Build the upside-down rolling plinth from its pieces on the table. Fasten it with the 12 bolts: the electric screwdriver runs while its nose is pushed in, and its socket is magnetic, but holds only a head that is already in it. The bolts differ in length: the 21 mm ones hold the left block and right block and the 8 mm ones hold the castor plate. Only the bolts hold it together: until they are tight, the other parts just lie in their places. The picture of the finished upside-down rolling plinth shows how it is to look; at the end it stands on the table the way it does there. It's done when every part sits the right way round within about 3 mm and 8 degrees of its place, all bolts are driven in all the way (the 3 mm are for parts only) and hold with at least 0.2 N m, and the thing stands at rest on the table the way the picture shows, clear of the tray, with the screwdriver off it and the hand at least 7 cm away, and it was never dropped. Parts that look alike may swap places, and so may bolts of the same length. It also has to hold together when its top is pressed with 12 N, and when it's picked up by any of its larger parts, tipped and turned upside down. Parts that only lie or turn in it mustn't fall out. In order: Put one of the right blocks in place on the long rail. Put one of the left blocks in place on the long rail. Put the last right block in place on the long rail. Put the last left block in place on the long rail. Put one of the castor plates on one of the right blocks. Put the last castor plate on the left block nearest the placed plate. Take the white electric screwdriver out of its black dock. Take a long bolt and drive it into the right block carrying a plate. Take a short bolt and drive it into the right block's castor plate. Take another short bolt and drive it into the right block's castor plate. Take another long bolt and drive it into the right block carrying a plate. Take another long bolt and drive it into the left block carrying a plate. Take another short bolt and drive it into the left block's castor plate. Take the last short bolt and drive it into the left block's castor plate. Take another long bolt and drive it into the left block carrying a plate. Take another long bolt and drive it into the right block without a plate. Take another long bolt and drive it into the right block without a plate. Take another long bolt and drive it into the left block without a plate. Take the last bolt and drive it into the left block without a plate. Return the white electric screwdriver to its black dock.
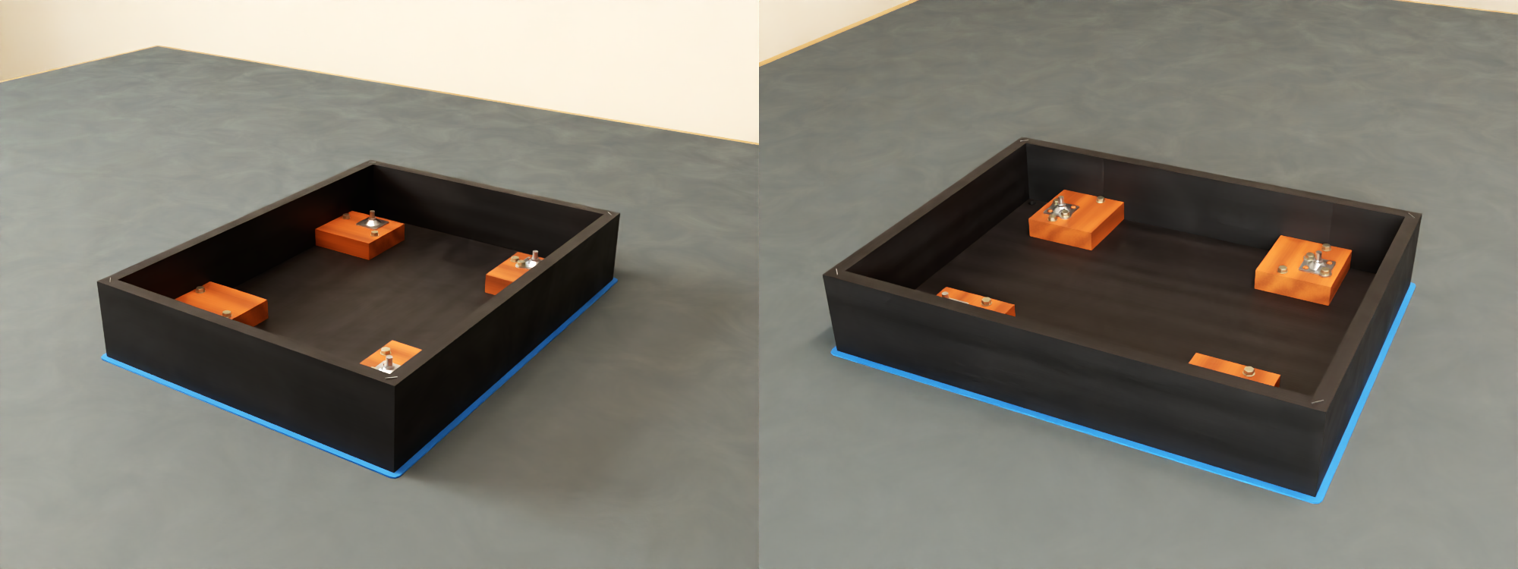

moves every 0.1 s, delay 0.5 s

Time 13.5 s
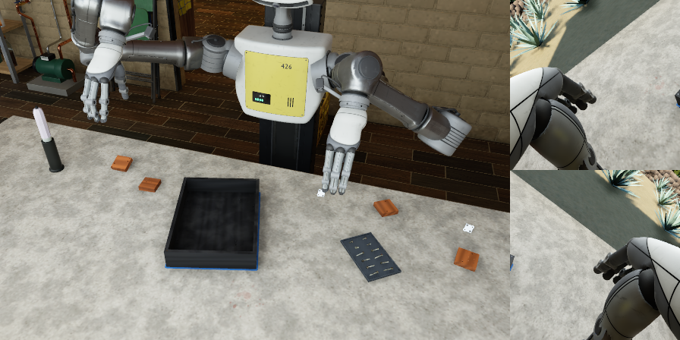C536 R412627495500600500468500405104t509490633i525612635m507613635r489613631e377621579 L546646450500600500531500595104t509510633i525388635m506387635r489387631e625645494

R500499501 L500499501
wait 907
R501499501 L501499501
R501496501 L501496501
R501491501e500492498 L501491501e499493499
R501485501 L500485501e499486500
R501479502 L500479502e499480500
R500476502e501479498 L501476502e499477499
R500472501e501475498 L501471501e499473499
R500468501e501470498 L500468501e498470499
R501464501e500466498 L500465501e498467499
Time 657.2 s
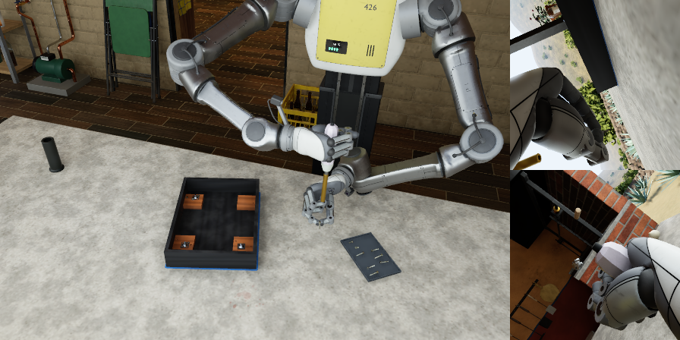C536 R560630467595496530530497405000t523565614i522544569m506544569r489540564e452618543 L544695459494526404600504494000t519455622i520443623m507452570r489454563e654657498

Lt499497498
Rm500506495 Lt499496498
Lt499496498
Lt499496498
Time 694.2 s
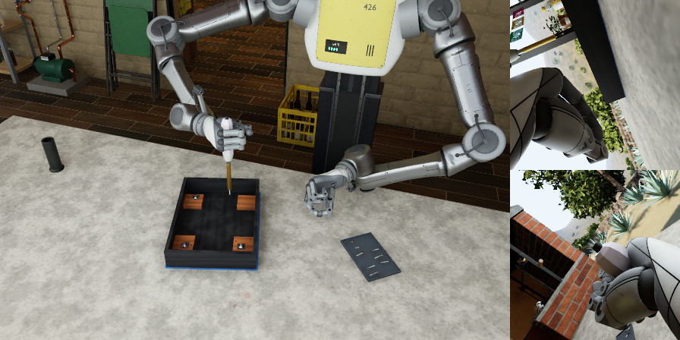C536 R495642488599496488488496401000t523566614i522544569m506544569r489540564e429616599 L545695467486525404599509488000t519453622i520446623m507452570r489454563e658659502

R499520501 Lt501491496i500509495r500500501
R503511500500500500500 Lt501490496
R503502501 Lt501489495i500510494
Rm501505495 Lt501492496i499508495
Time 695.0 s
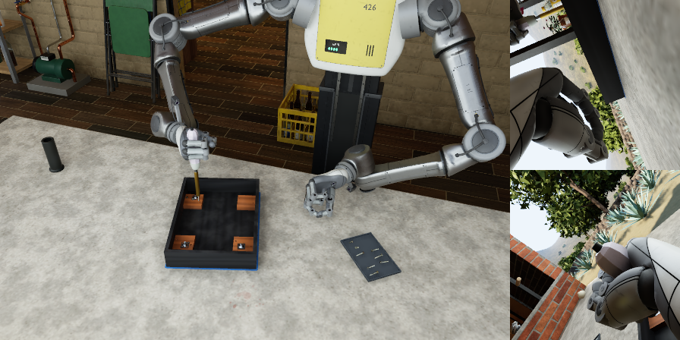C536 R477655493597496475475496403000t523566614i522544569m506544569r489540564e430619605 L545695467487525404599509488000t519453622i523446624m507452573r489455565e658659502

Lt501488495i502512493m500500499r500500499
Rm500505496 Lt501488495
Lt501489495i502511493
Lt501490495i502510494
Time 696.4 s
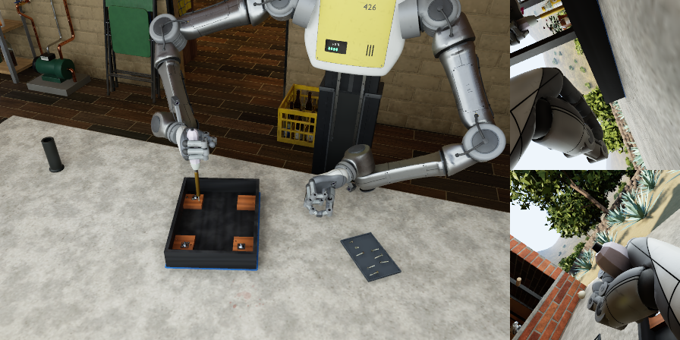C536 R477655494597496475475496403000t523566614i522544569m505544569r489540564e429619605 L545695467487525404599509488000t519453622i520445624m507452572r489455565e658659502

Rm501505496 Lt501491496i501509495
Lt501490496m500500501
Lt501489495i502511494m500500501r500500501
Lt501490495i502510494
Lt501491496i502509495
Lt501491496
Lt501490495i498510494
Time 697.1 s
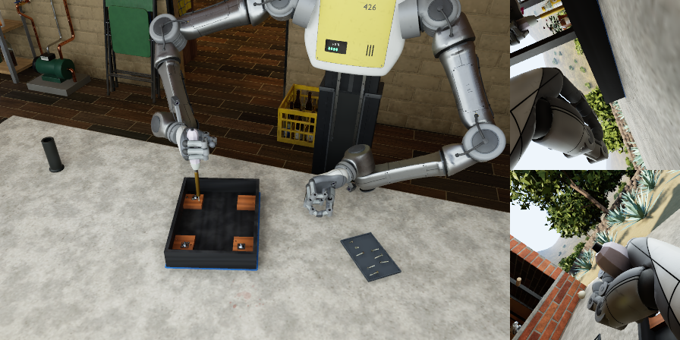C536 R477655494597496475475496403000t523566614i522544569m506544569r489540564e429619605 L545695467487525404599509488000t519453622i520445624m507453573r489455565e658659502

Lt501490495
Rm499505495 Lt501490496
Lt501489495
R502499502 Lt501490496
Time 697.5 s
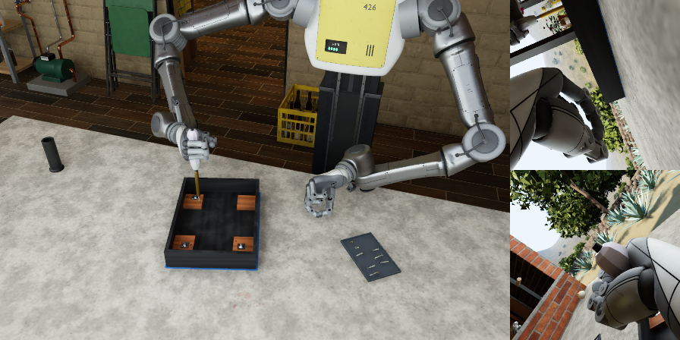C536 R477655494597496475475496403000t523566614i522544569m506544569r489540564e429619605 L545695467487525404599509488000t519453622i523445624m507453574r489455566e658659502

R503499503 Lt501491496i499509495
R503499502 Lt501491496
Lt501491496
Lt501491496i498508495
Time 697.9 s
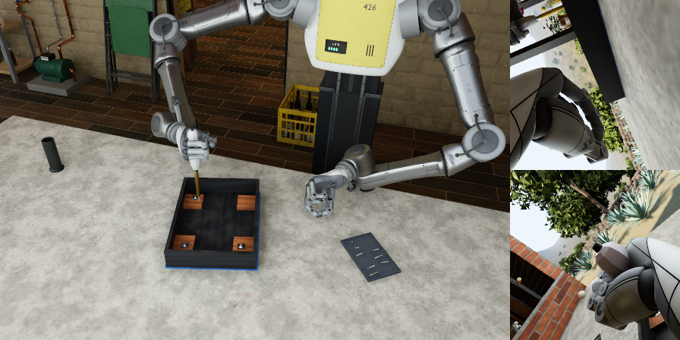C536 R477655494597496475475496403000t523566614i522544569m506544569r489540564e429619605 L545695467487525404599509488000t519453622i523445624m507453574r489455566e658659502

Lt501492496
Rm501505496 Lt501491496i499509495
Lt501488495i501511493
Lt501486494i502513492
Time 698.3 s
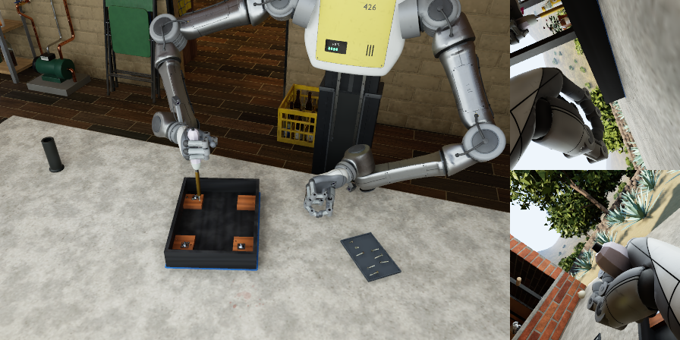C536 R477656494597496475475496403000t523566614i522544569m505544569r489540564e430619606 L545695467487525404599509488000t519453622i524446624m507453574r489455566e658659502

Lt501489495i500510493r500500499
Lt501491496i500509495
Lt501490495i501511494r500501500
Lt501487494i500513492r500500501
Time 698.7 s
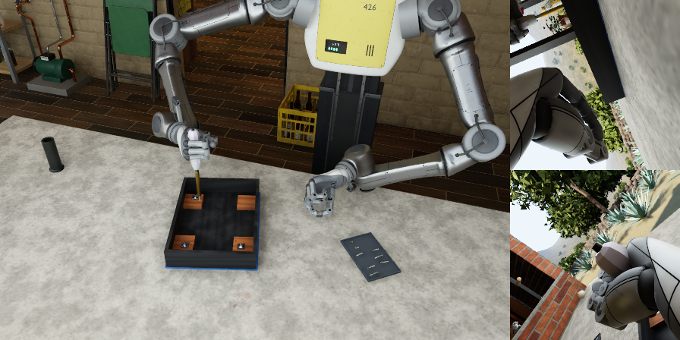C536 R477656494597496475475496403000t523566614i522544569m506544569r489540564e430619606 L545695467487525404599509488000t519453622i522445624m507453574r489455566e658659502

Lt501489495i499511493r500499500
Rm499504495 Lt501490496i499510494r500499500
Lt501490496
Lt501490496r500501500
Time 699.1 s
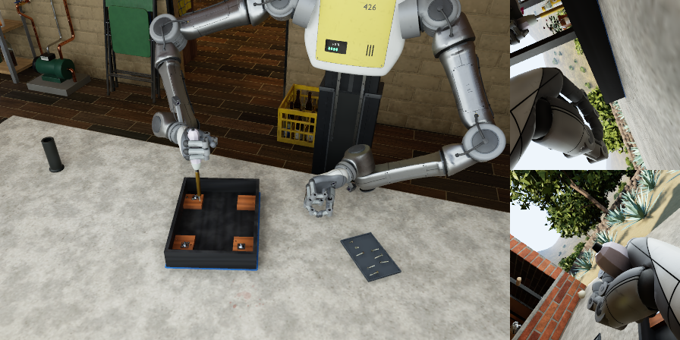C536 R477656494597496475475496403000t523566614i522544569m506544569r489540564e430619606 L545695467487525404599509488000t519453622i523445624m507453574r489455565e658659502

Lt501491496i499509495
Lt501492496
Rm500505496 Lt501491496
Lt501491496
Lt501488495i501511493
Ri500507494 Lt501489495
Lt501490496i500510494
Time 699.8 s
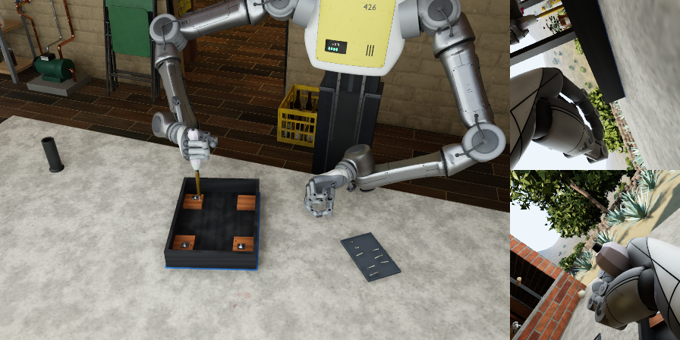C536 R477656494597496475475496403000t523566614i522544569m505543569r489540564e430619606 L545695467487525404599509488000t519453622i521445624m507453574r489456565e658659502

Lt501491496i498509495
Rm501505496 Lt501490496i498510494
Lt501491496i500509495
Ri501506493 Lt501491496
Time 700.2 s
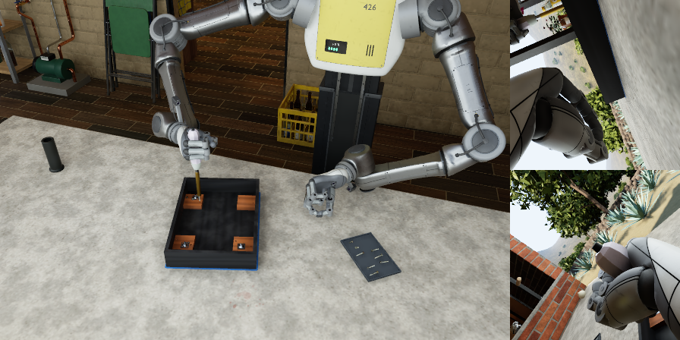C536 R477656494597496475475496403000t523566614i522544569m506544569r489540564e430619606 L545695467487525404599509488000t519453622i523445624m507453574r489456565e658659502

Lt501491496
Lt501490495i502510494
Lt501490495
Lt501489495i502511493
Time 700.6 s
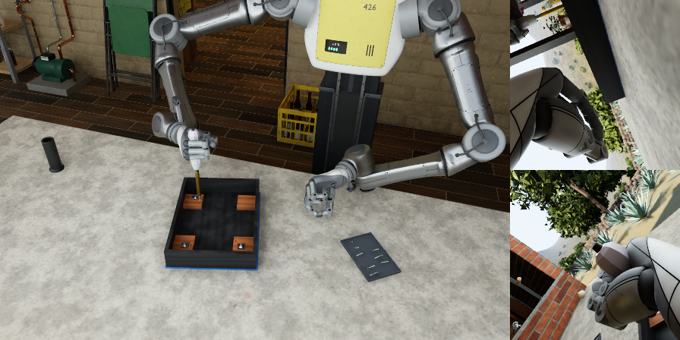C536 R477656494597496475475496403000t523566614i522545570m506544569r489540564e430619606 L545695467487525404599509488000t519453622i520445624m507453574r489456565e658659502

R502499501m500504495 Lt502485493i503514491
Lt502485493m500500499r500499499
R502500501 Lt501486494i499513492
R502501501m499505496 Lt502486494
R502502501 Lt501486493
R501502501 Lt501488495i501512493
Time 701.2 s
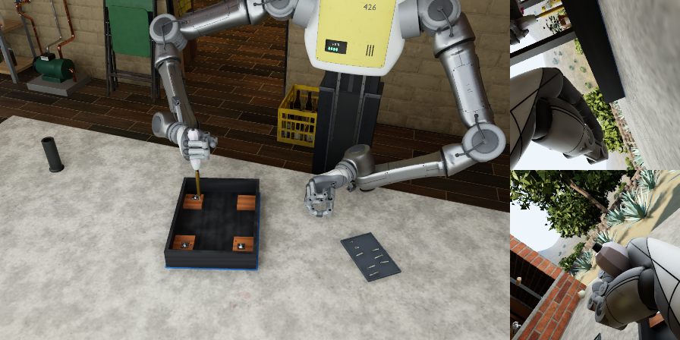C536 R477656494597496475475496403000t523566614i522545569m506544569r489540564e430619606 L545695467487525404599509488000t519453622i523446624m507453574r489456565e658659502

Ri501506493 Lt501488495i501511493
R501502501 Lt501488495i501512493
Lt501489495i501511493
Lt501488495i502512493
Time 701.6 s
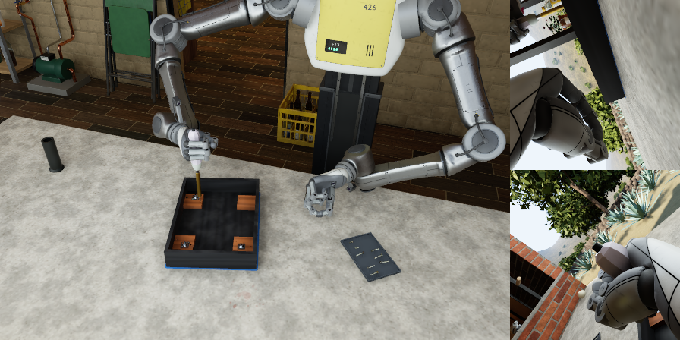C536 R477656494597496475475496403000t523566614i522544569m506543569r489540564e430620606 L545695467487525404599509488000t519453622i521445624m507453573r489455564e658659502

Rm500504495 Lt501488495r500501501
Lt502487494i503513492
Lt501489495i502510494
Lt501489495i502511494m500500501
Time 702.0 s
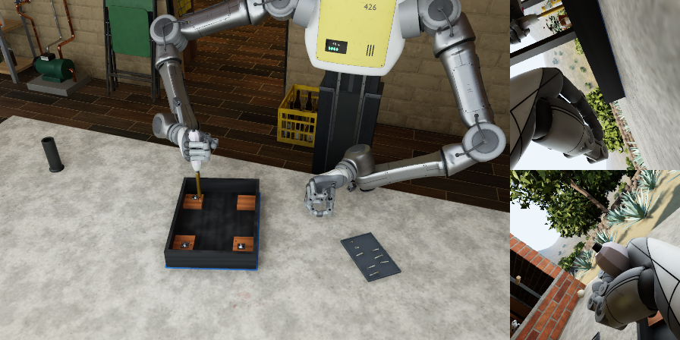C536 R478657494597497476475496403000t523566614i522544569m505544569r489540564e430620605 L545695467487525404599509488000t519453622i520445624m507453573r489455564e658659502

Lt501488495i502512493
Rm501505496 Lt501489495i502511493
Lt501493497i499507496
Li499507496
Lt502487494i503513492
Lt502486494
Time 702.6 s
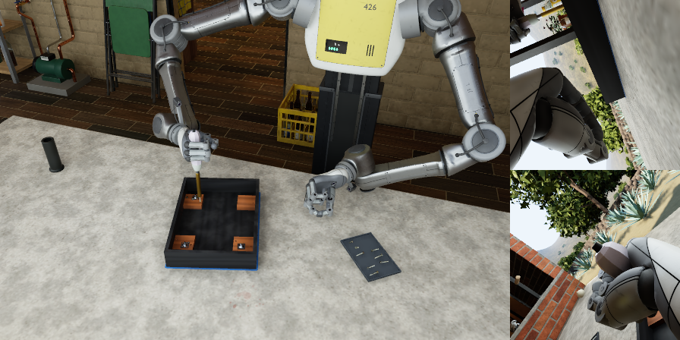C536 R478657494597497476475496403000t523566614i522544569m506543569r489540564e430620605 L545695467487525404599509488000t519453622i522445624m507453573r489456565e658659502

Rm499505496 Lt502486494
Lt502487494m500500499
Lt501488495i502512493
Lt501487494
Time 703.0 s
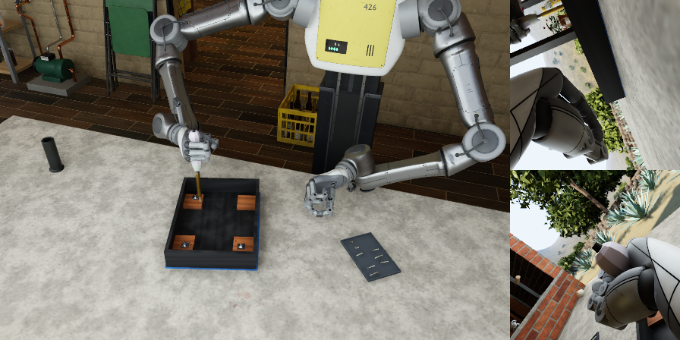C536 R478657494597497476475496403000t523566614i522544569m506544569r489540564e430620605 L545695467487525404599509488000t519454622i520445624m507453573r489456565e658659502

Lt501488495i502512493
Lt501492496i499508495m500500501
Lt501492497
Lt501490496i501510494
Rm500504495 Lt501486494i502513492
Lt501487494i502512492
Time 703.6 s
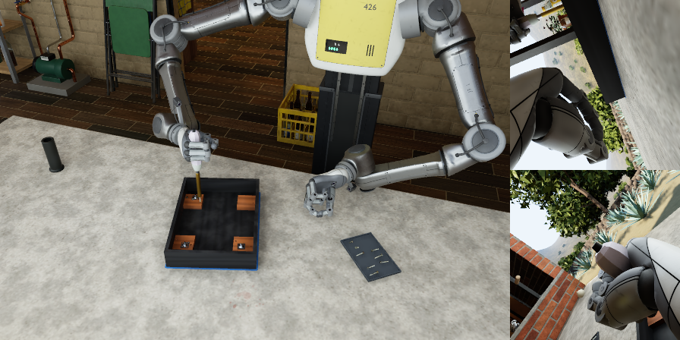C536 R478657494597497476475496403000t523566614i522544569m506544569r489540564e430620605 L545695467487525404599509488000t519453622i523446624m507453573r489456565e658659502

Lt501487495i502512493
Lt501488495i501511493
Lt501489495i500511493
Ri500507494 Lt500493497i497507496
Lt501492496i497508495
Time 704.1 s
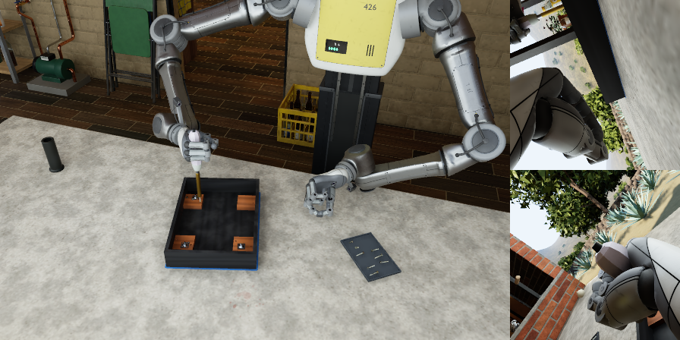C536 R478657494597497476475496403000t523566614i522544569m506544569r489540564e430620605 L545695467487525404599509488000t519454622i520445624m507453573r489456565e658659502

Rm500505496 Lt501488495i501512493
Lt502486493i503514491
R500500501 Lt502486494m500500499
R500498501 Lt501489495i501511493
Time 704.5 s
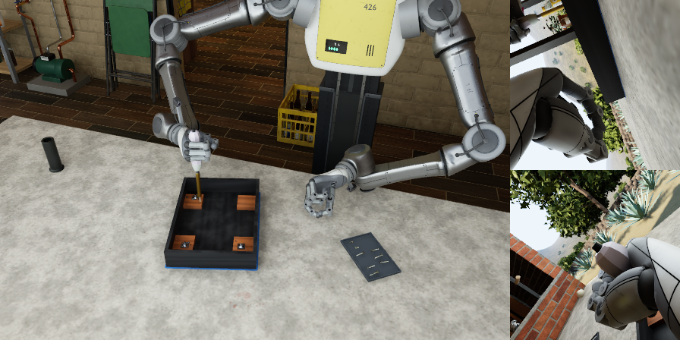C536 R478657494597497476475496403000t523566614i522544569m506543569r489540564e430620605 L545695467487525404599509488000t519453622i523445624m507453573r489456565e658659502

R501496501 Lt502485493i503514491
R501495501 Lt502485493r500499499
Ri501506493 Lt502485493i503515491
Lt502485493i503514491
